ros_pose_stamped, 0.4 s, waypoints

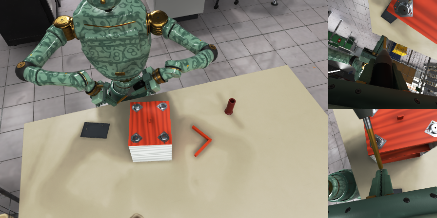R 458 -4 243, 0 53 -85, 100 -1 0, 2. L 462 105 344, 7 -88 -48, 97 18 -19, 36. Base. Camera 1204 206 1219, -58 3 -82, 7 100 -2
right_pose: {position: {x: 0.4583, y: -0.0037, z: 0.2433}, orientation: {x: -0.683, y: -0.676, z: -0.194, w: 0.195}}
right_gripper: {position: 0.0020}
left_pose: {position: {x: 0.4624, y: 0.1046, z: 0.3443}, orientation: {x: 0.512, y: 0.690, z: -0.386, w: 0.336}}
left_gripper: {position: 0.0358}
base: {forward: 0.0000, left: 0.0000, turn_left: 0.000}

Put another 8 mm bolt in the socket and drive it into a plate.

right_pose: {position: {x: 0.4585, y: 0.0039, z: 0.2526}, orientation: {x: -0.683, y: -0.677, z: -0.194, w: 0.195}}
right_gripper: {position: 0.0033}
left_pose: {position: {x: 0.4622, y: 0.1048, z: 0.3450}, orientation: {x: 0.512, y: 0.690, z: -0.387, w: 0.336}}
left_gripper: {position: 0.0262}
base: {forward: 0.0000, left: -0.0001, turn_left: 0.000}
